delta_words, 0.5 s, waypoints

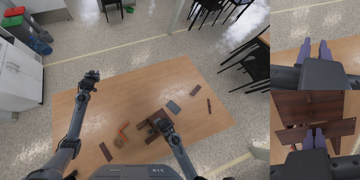R 179 766 6, 5 100 0, 59 -3 -81, 7. L -316 619 404, -11 57 82, 99 17 1, 22. Base. Head 0 68. Camera 993, 0 93 38, 100 0 0

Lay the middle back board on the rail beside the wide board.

R left 14 down 22 near 3 cw 3 tipleft 2 close 7 L right 0
